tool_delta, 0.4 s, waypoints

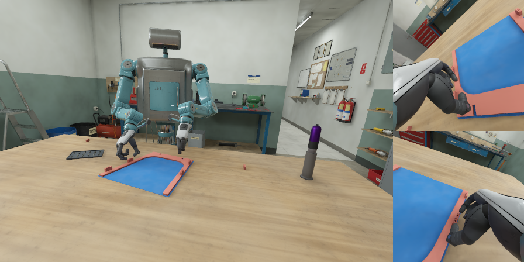R -289 334 767, 33 92 -20, -51 0 -86, 21, tips 17 22 106, 17 72 108, 7 43 74. L -62 300 786, -2 100 -2, -1 2 100, 21, tips 17 -21 106, 17 -72 108, 6 -44 74. Base. Camera 353, 1 24 97, 100 -4 0

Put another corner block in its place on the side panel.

R468499450502504495499t500501501i500500500m500500500 L500500500500500500501t500500500i500500500m500500500 B500500500
